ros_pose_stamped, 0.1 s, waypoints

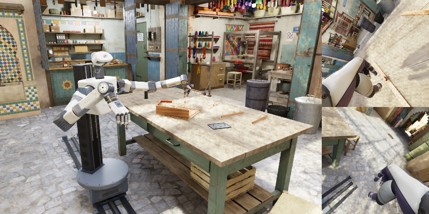R 561 -460 183, 0 0 -100, 97 -26 0, 21, tips 15 22 125, 15 72 125, 7 43 75, -10 40 66, -21 39 59. L 530 734 84, -28 12 -95, -29 -96 -3, 14, tips 15 -27 124, 16 -68 125, 6 -43 73, -9 -40 65, -21 -39 59. Base. Camera 1191 -1384 609, -39 88 -28, 91 41 -1
right_pose: {position: {x: 0.5609, y: -0.4601, z: 0.1827}, orientation: {x: 0.794, y: 0.608, z: 0.002, w: 0.001}}
right_gripper: {position: 0.0208}
right_thumb: {thumb_x: 0.0147, thumb_y: 0.0220, thumb_z: 0.1246}
right_index: {index_x: 0.0148, index_y: 0.0722, index_z: 0.1253}
right_middle: {middle_x: 0.0067, middle_y: 0.0434, middle_z: 0.0746}
right_ring: {ring_x: -0.0099, ring_y: 0.0400, ring_z: 0.0663}
right_little: {little_x: -0.0210, little_y: 0.0388, little_z: 0.0594}
left_pose: {position: {x: 0.5300, y: 0.7341, z: 0.0838}, orientation: {x: -0.977, y: 0.143, z: 0.151, w: 0.039}}
left_gripper: {position: 0.0139}
left_thumb: {thumb_x: 0.0155, thumb_y: -0.0267, thumb_z: 0.1235}
left_index: {index_x: 0.0158, index_y: -0.0680, index_z: 0.1249}
left_middle: {middle_x: 0.0062, middle_y: -0.0432, middle_z: 0.0730}
left_ring: {ring_x: -0.0094, ring_y: -0.0401, ring_z: 0.0653}
left_little: {little_x: -0.0212, little_y: -0.0391, little_z: 0.0586}
base: {forward: 0.0000, left: 0.0000, turn_left: 0.000}

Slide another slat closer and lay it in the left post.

right_pose: {position: {x: 0.5609, y: -0.4601, z: 0.1826}, orientation: {x: 0.793, y: 0.609, z: 0.002, w: 0.000}}
right_gripper: {position: 0.0207}
right_thumb: {thumb_x: 0.0148, thumb_y: 0.0219, thumb_z: 0.1246}
right_index: {index_x: 0.0148, index_y: 0.0721, index_z: 0.1253}
right_middle: {middle_x: 0.0066, middle_y: 0.0434, middle_z: 0.0747}
right_ring: {ring_x: -0.0099, ring_y: 0.0401, ring_z: 0.0666}
right_little: {little_x: -0.0210, little_y: 0.0389, little_z: 0.0593}
left_pose: {position: {x: 0.5250, y: 0.7446, z: 0.0795}, orientation: {x: -0.983, y: 0.100, z: 0.148, w: 0.030}}
left_gripper: {position: 0.0206}
left_thumb: {thumb_x: 0.0154, thumb_y: -0.0215, thumb_z: 0.1243}
left_index: {index_x: 0.0155, index_y: -0.0720, index_z: 0.1255}
left_middle: {middle_x: 0.0061, middle_y: -0.0433, middle_z: 0.0731}
left_ring: {ring_x: -0.0095, ring_y: -0.0404, ring_z: 0.0663}
left_little: {little_x: -0.0213, little_y: -0.0392, little_z: 0.0592}
base: {forward: 0.0003, left: -0.0002, turn_left: 0.000}
